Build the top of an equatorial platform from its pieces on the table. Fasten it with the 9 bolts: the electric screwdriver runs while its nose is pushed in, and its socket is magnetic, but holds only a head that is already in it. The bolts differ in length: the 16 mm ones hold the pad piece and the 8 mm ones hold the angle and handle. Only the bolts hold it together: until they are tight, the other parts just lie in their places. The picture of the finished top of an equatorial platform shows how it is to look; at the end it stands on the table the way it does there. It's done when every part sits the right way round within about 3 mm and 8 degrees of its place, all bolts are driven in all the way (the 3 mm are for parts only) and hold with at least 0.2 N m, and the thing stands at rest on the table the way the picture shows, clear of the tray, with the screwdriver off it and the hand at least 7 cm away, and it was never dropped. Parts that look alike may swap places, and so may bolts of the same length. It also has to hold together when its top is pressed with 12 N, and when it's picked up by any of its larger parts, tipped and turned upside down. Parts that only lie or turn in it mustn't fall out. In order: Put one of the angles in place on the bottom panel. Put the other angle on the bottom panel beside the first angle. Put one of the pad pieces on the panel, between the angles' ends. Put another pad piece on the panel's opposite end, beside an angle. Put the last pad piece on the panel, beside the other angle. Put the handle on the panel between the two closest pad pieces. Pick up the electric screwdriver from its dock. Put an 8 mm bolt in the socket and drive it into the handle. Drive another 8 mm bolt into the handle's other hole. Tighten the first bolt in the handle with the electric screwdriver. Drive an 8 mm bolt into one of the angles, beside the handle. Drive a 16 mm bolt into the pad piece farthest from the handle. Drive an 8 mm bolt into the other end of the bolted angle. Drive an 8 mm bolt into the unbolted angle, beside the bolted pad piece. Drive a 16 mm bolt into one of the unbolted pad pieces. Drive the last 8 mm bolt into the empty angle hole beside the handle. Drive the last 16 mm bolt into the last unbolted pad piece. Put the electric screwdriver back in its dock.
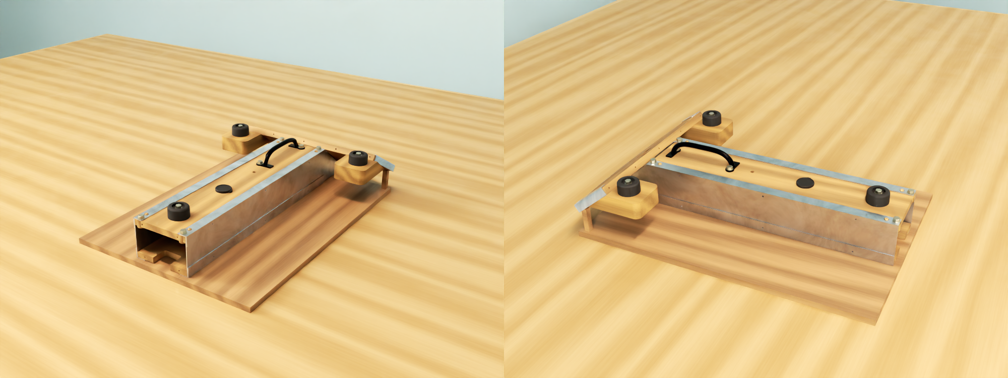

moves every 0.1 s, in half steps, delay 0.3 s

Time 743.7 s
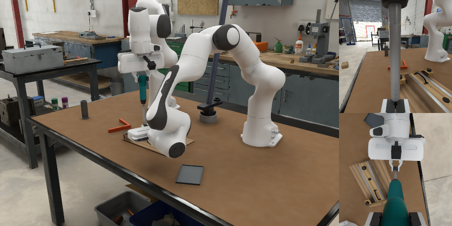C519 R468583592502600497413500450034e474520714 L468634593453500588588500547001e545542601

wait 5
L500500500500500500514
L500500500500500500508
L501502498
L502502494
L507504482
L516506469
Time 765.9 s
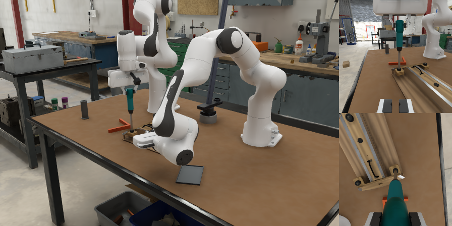C519 R449609638502600497413501450034e475508744 L474636582453500588588500547009e546545595

hold
hold
hold
hold
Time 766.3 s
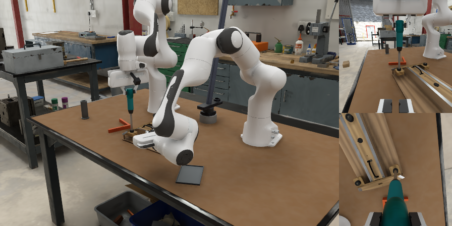C519 R449609638502600497413501450034e475508744 L474636581453500588588500547009e546545595

hold
hold
hold
hold
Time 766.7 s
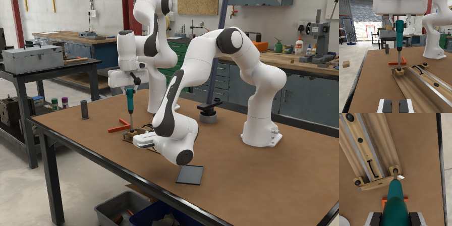C519 R449609638502600497414501450034e475508744 L474636581453500588588500547009e546545595

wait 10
R500506503500498500500
R500502503500494500500
R502500501500492500500
R500500500502494501500
R504500495505496504500
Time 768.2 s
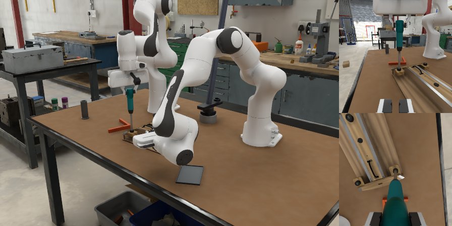C519 R449609638502600497414500450034e475508744 L474636582453500588588500547009e546545595

R512500489509498508500
R520502483513498513500
R525504476516500516500
R526506472516500516500
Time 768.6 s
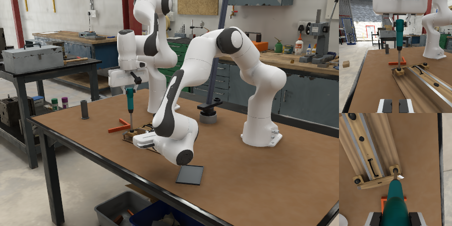C519 R449609638502600498416500446034e475508744 L474636581453500588588500547009e546545595

R529508472516500516500
R526508472514500514500
R523510475511498512500
R518510481509498508500
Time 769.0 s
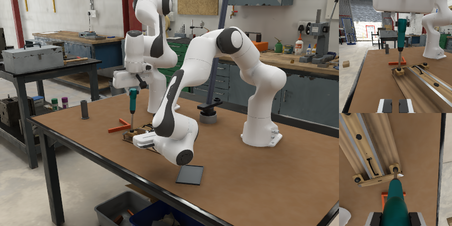C519 R455609632489599511416497446034e475510734 L474636582453500588588500547009e546545595

R514508486505498504500
R509504492502500501500
R507498495
R505492497
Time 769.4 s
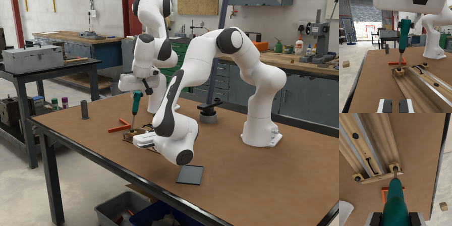C519 R459611628480596520417494445034e475513728 L474636581453500588588500547009e546545595

R505484497
R505478497
R501478498
R498470499
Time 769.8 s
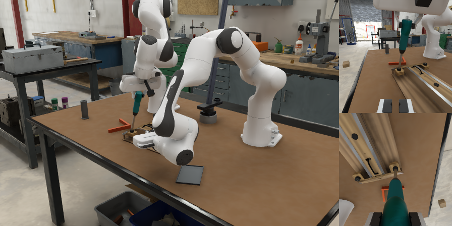C519 R460610627479595521417494445034e475513727 L474636581453500588588500547009e546545595

R497452497
R500438497
R500436500
R500446500
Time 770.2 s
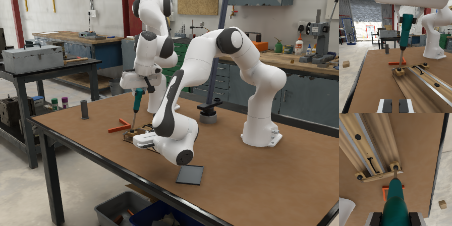C519 R460606627480596521417494445034e475513728 L474636582453500588588500547009e546545595

R498464499
R498480499
hold
R500496500
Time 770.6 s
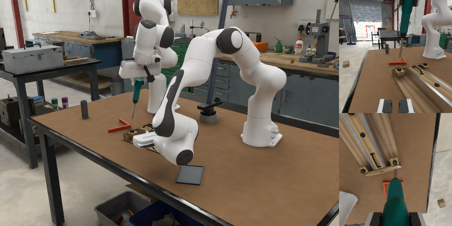C519 R460594626480596521417494445034e476511731 L474636581453500588588500547009e546545595

hold
hold
hold
hold
hold
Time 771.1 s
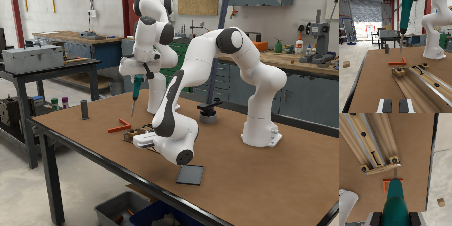C519 R460591626480596521417494445034e476511732 L474636581453500588588500547009e546545595

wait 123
R502496501
R499492504
R490488512500502500500
R478486523498506499500
R463486542497510497500
R449486559497514497500
R438490571497516495500
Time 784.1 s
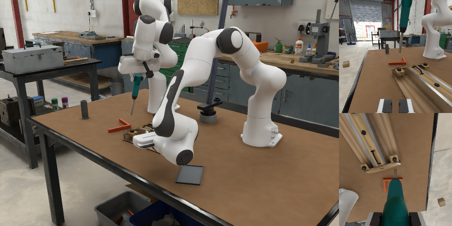C519 R459590628480596521416494446034e476511733 L474636582453500588588500547009e546545595

R435494576497518495500
R429496579497520495500
R426496579497520495500e497494560
R425496578495520496500
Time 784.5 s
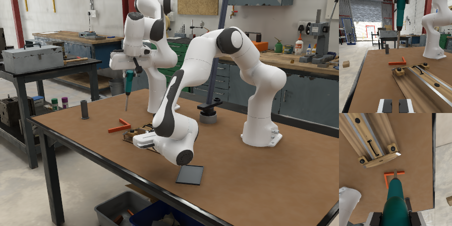C519 R446588643486597519410496457034e477507747 L474636581453500588588500547009e546545595

R425498575495520496500
R425498575495518496500
R424500572495518496500
R427498569494518498500
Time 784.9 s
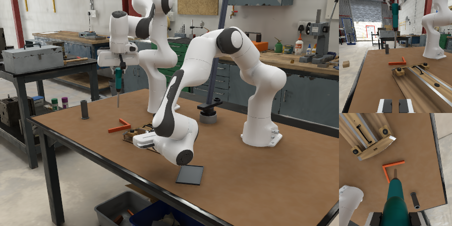C519 R430588659492598517404498471034e477506759 L474636582453500588588500547009e546545595

R428498568494518498500
R427496566494518498500
R425498568496518499500
R427498569494518501500
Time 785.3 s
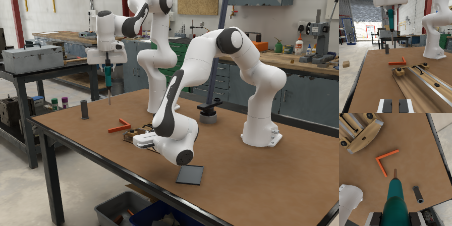C519 R416588673497599514402499482034e477507765 L474636582453500588588500547009e546545595

R428498571493518499500
R431498573493518499500
R432502579494520501500
R434500583494520501500
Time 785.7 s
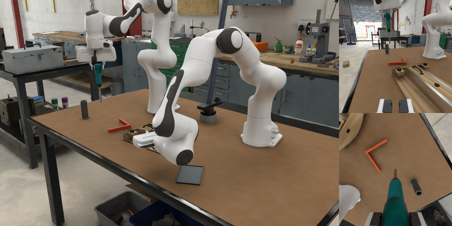C519 R400588687499600510400500495034e478507769 L474636582453500588588500547009e546545595

R434500586494518501500
R435496584493518502500
R437496583493520502500
R440500575493518502500
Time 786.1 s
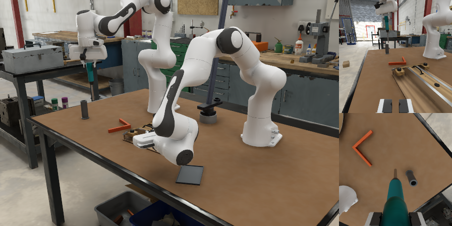C519 R384588706501600504401501510034e478508773 L474636581453500588588500547009e546545595

R448504566496514502500
R462508549499510502500
R476508532499508502500
R487506515
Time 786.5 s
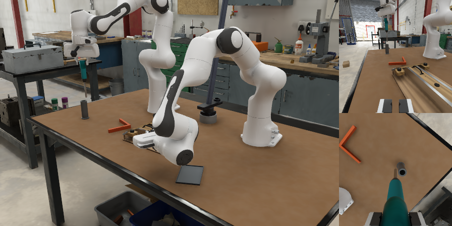C519 R373588721500600499402500522034e478508774 L474636581453500588588500547009e546545595

R495504506
R500502500500500500500
hold
hold
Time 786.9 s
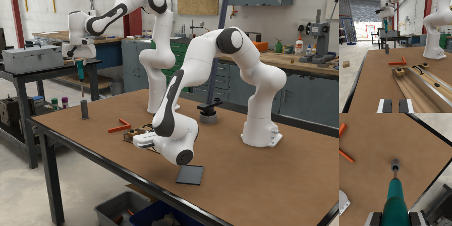C519 R368590727500600498403500526034e476508772 L474636582453500588588500547009e546545595

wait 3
R500500500
R500504500
R500516500
R500532500
R500548500
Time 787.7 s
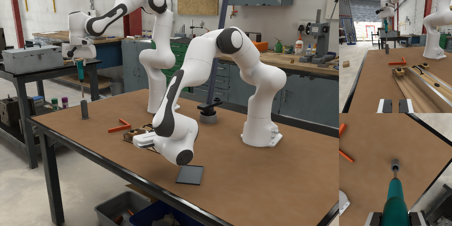C519 R368590727500600498404500526034e476508772 L474636581453500588588500547009e546545595

R497562500
R497570500
R496570502
R499562502
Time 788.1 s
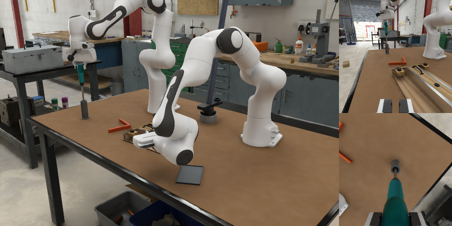C519 R368599727500600498403500526034e473507769 L474636581453500588588500547009e546545595

R503554503
R503542500
R500530500
R500520500
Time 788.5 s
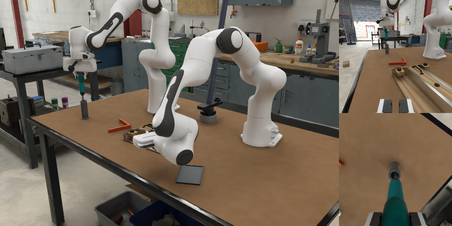C519 R367612727500600498404500526034e468507764 L474636582453500588588500547009e546545595

R500514500
R498510499
R500508500
R500506500
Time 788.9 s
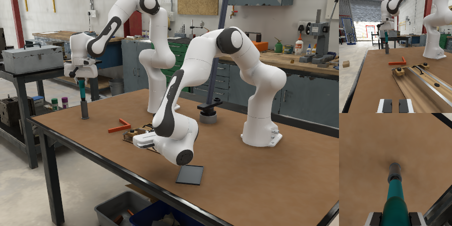C519 R368619727500600498404500526034e465508761 L474636581453500588588500547009e546545595

hold
hold
hold
hold
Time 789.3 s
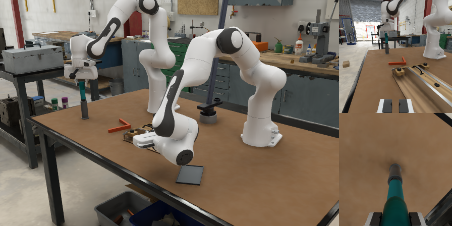C519 R368621727500600498403501526034e464508759 L474636581453500588588500547009e546545595

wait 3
R500500500502500501516
hold
hold
R499500502
hold
hold
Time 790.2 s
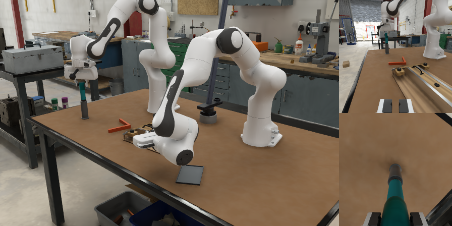C519 R368621727500600498404500526045e464508759 L474636582453500588588500547009e546545595

R500496500
R500488500
R500472500
R501452498
R501438498
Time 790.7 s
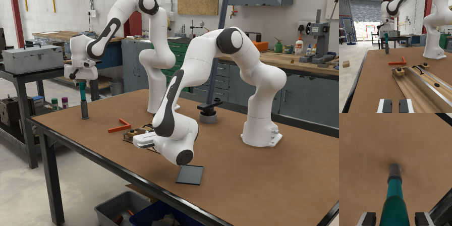C519 R368620727500600498404500526050e464508760 L474636581453500588588500547009e546545595

R502436501
R500448503
R499466502
R498484499
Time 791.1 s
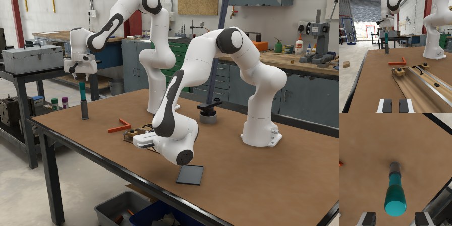C519 R368611727499600498403500526050e468507764 L474636581453500588588500547009e546545594

hold
hold
hold
hold
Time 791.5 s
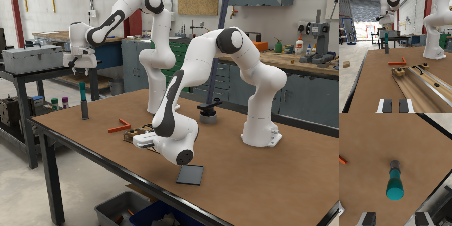C519 R368604727500600498404500526050e471507768 L474636582453500588588500547009e546545595

hold
hold
hold
hold
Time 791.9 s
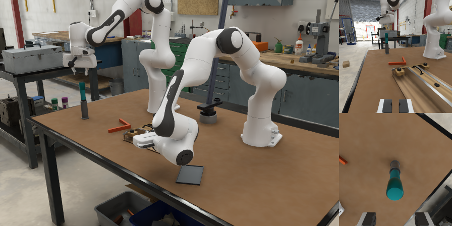C519 R368604727500600499404500526050e471507768 L474636582453500588588500547009e546545595

hold
hold
hold
hold
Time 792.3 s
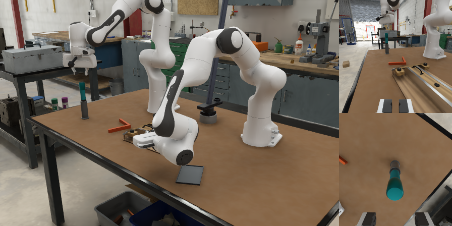C519 R368604727500600499404500526050e471507768 L474636582453500588588500547009e546545595

done
